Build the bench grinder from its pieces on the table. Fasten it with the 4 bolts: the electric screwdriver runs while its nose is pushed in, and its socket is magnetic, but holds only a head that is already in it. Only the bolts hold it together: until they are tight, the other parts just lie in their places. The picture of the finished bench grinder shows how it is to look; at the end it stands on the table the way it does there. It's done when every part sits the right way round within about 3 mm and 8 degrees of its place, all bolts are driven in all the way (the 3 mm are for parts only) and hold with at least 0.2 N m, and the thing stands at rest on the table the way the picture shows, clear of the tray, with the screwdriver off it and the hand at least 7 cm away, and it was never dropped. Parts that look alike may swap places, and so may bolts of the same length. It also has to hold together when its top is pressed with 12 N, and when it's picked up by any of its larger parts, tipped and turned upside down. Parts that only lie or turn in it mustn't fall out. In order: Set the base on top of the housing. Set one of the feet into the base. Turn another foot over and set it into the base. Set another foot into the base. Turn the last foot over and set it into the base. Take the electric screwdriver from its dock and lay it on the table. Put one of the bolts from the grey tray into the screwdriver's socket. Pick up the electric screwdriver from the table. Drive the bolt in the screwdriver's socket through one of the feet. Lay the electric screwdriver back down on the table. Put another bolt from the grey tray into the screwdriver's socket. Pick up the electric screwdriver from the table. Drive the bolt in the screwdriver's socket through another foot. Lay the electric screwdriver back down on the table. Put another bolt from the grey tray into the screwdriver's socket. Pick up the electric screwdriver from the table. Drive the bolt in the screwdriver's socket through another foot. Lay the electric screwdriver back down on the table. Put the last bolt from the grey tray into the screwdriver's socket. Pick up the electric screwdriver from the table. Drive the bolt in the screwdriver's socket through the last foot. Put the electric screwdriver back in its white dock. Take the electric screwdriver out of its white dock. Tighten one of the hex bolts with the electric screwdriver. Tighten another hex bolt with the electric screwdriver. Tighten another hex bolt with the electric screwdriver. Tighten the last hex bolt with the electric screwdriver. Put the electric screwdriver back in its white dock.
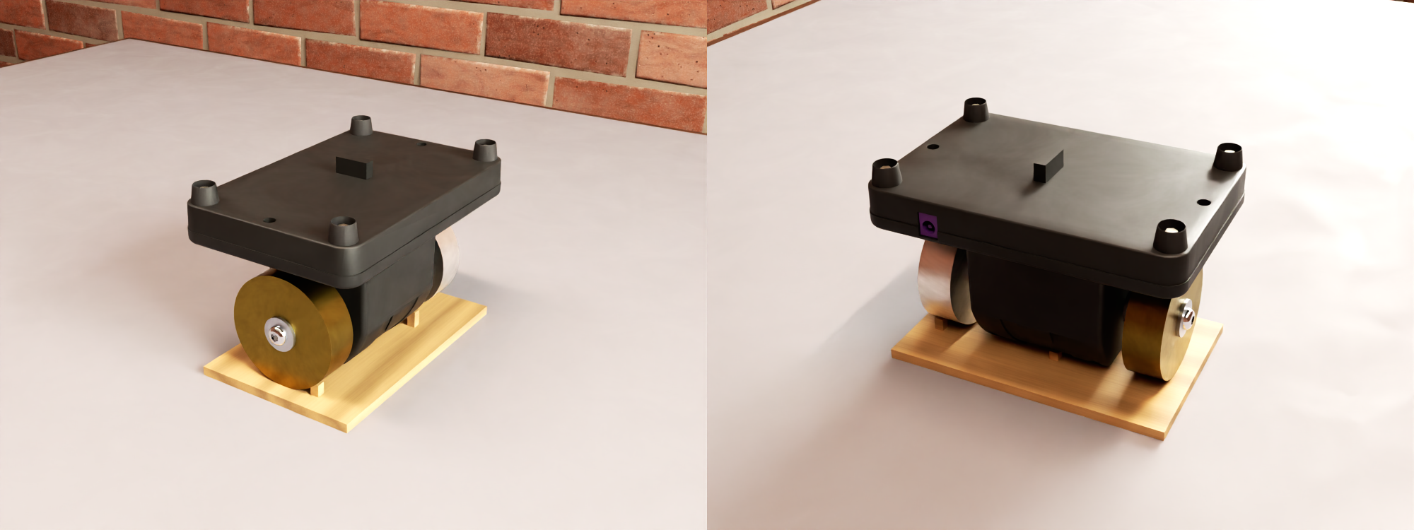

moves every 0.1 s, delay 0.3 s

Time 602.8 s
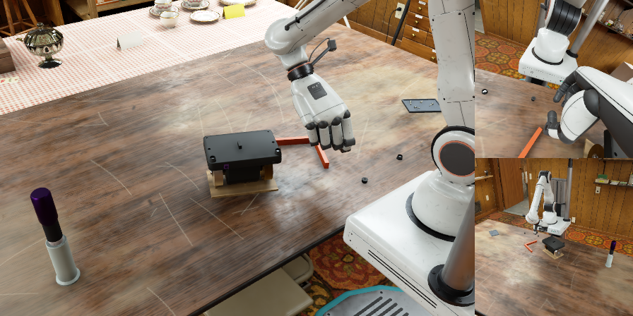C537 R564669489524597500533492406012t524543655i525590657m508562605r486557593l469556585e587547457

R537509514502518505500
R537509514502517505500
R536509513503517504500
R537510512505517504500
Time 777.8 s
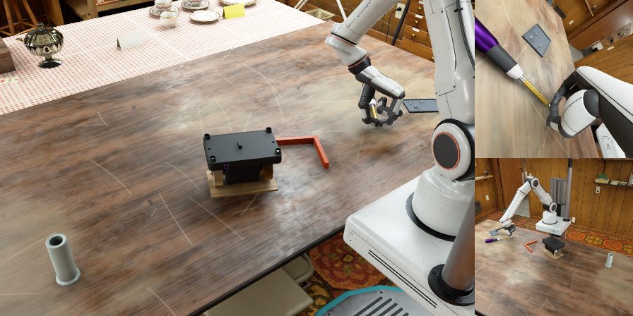C537 R606690542497596472600500491000t525559654i527574656m510564589r486561580l469559572e597559484

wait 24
R501499500
R500498503
R500498506499500500500
R500498506
R501499504
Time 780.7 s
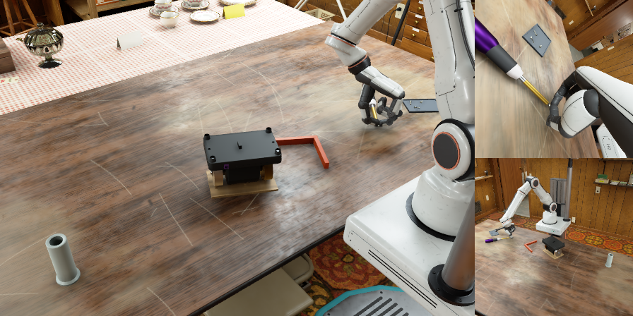C537 R607690543497596472600500492000t525559654i527574656m510564589r486561580l469559572e597559484

R501498502
R501497501503500500500
R501498499509500499500
R500499498513500500500
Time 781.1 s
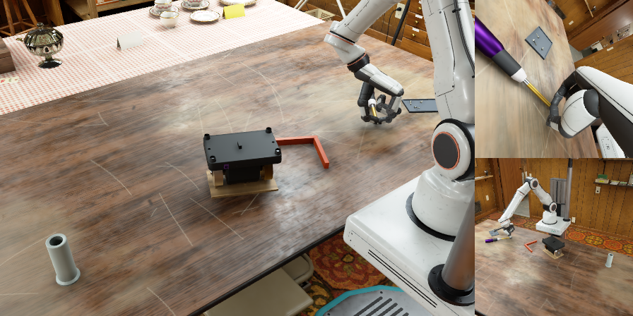C537 R606689545497596471600500491000t525559654i527575656m510564589r486561580l469559572e597560486

R500499497515502505500
R501499497514502506500
R501499498511500497500
R499500499509498488500
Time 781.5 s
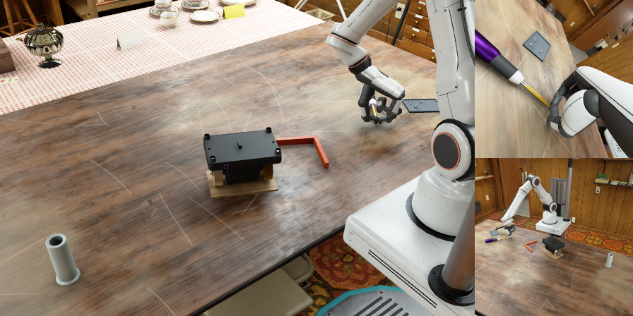C537 R606690546497599484600502491000t525559655i527575656m510564589r486561580l469559572e597557481

R498501499507498484500
R498501499507499488500
R500502499508500499500t502505497
R503501499509500509500
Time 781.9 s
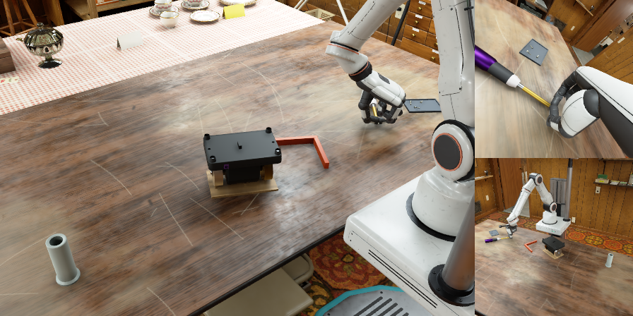C537 R607690546508600502599493492000t525559654i527575656m510564589r486561580l469559572e595554476

R504500499510500514500t501504497i500498499m500500501
R502500499509500515500t500503498i500497499m500500503r500499501l501499501
R502500499508500515500r500499502l501499502
R502500499505499510500i500498499m500499503r500499503l501499502
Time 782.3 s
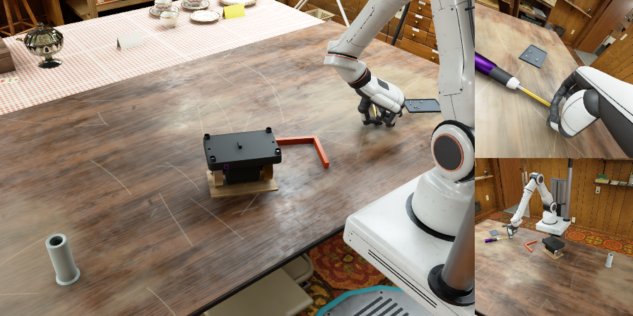C537 R607691547503599514600498492000t525559654i527575656m510564589r486561580l469559572e596552473

R501499500499500499500l501500502
R499499501495501489500
R497499501496501483500i500497499
R497500501498501485500
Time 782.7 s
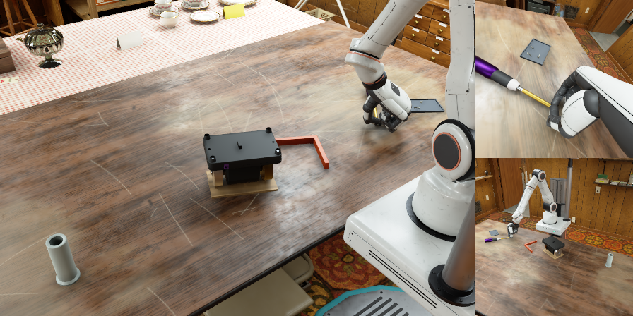C537 R607691547487596524599516493000t524559654i527574656m510563592r486560582l469558575e602547465

R499500501500500495500
R501500500500500503500
R502499500500500504500m499500501
hold
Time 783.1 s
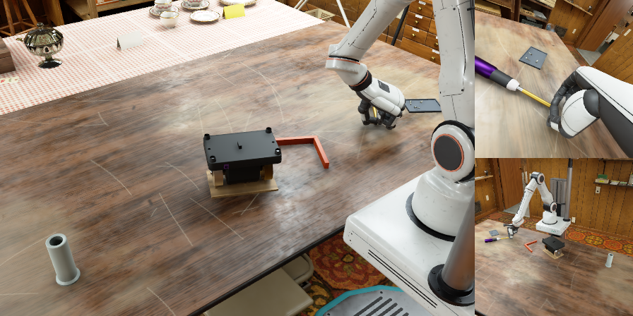C537 R607691547506598519600496491000t524559654i527574656m510562592r486560583l470558575e596551471

hold
hold
hold
hold
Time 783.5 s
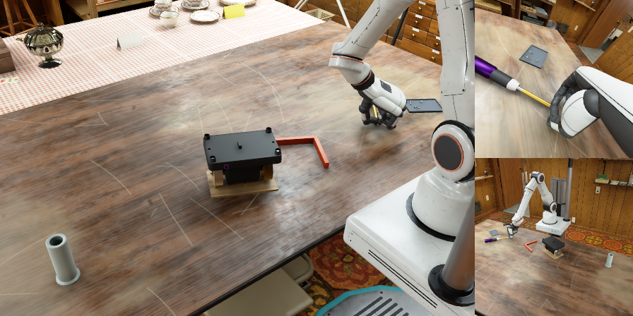C537 R607691547501598519600500492000t524559654i527574656m509562593r486560583l470558575e597550470

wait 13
Rt500501499i500499499m500499504r500499503l501499502
Rt500499500i500501500m500497506r500501505l499500504
Rt500494500i499506500m500497506r500501505l499500505
Rt500490500i499509500m500500503r500501504l500500504
Ri499509500m500500503
Rt500497500i499504500m500500503r500499502l501499502
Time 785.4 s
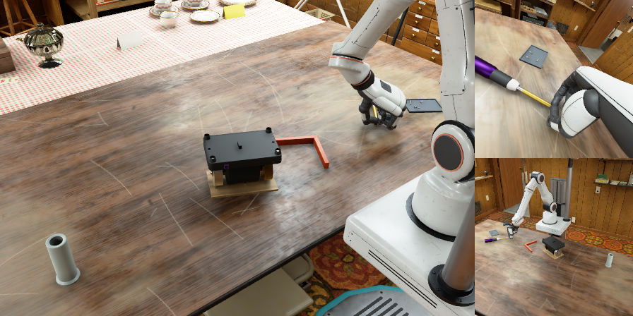C537 R607691547502598519600500492000t524558654i526575656m509560597r486559586l469558578e597550470

Ri500500501m500500503
Ri500499500m500501502r500499502l500499502
Rm500501502r500499502
Rm500501502
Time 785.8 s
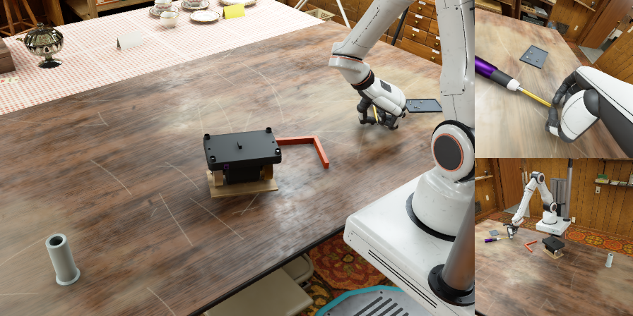C537 R607691547502598519600500492001t524549654i525585656m509559602r486560590l469557582e597550471

Ri500499500m500502502r500499501l501499501
Rr500499501
Rr500499501
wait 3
R500498499
R500495499
R500489499
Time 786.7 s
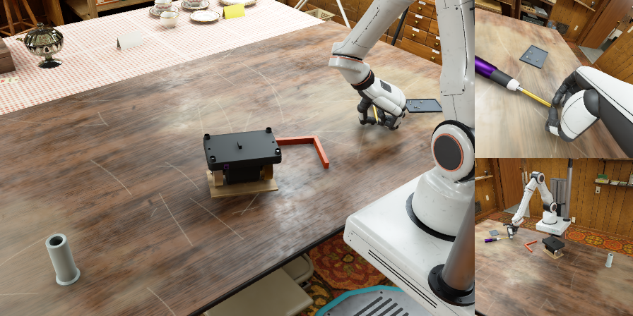C537 R607691547502598519600500492001t524550654i525583657m509562605r486557594l470555585e597550471

R501482500
R501478500
R500477499
R499480499
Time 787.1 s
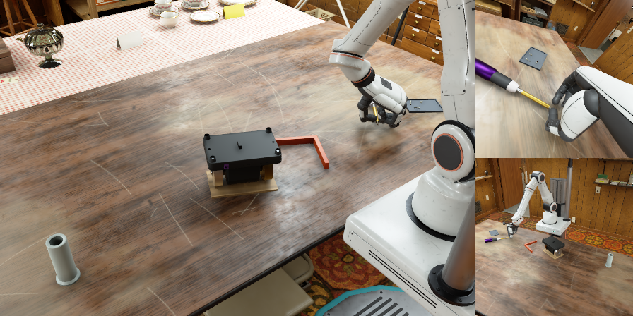C537 R607686547502598519600500492001t524550654i525583657m509562605r486557594l470555585e598548467

R500485500
R501491500
R501496500
hold
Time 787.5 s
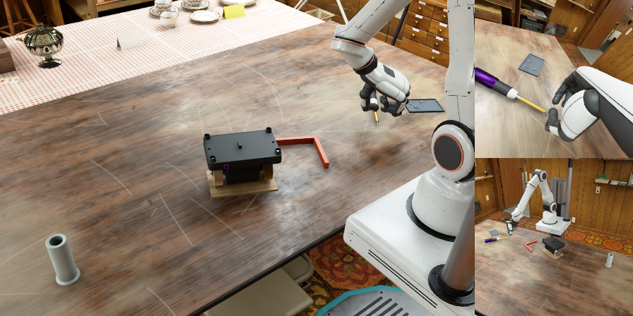C537 R607678547501598519600500492001t524550654i525583657m509562605r486557594l470555585e600546462

R500500500
hold
hold
hold
